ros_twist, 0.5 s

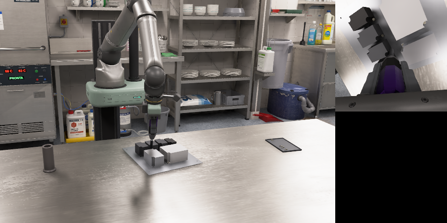R 515 85 137, -22 4 -98, 95 -23 -22, 31. Base. Camera 1755 -286 595, -90 31 -29, 32 95 2

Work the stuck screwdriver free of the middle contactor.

twist: {linear: {x: -0.005, y: -0.016, z: -0.001}, angular: {x: 0.11, y: -0.05, z: -0.03}}
gripper: {position: 0.001}
cmd_vel: {linear: {x: 0.000, y: 0.000}, angular: {z: 0.000}}
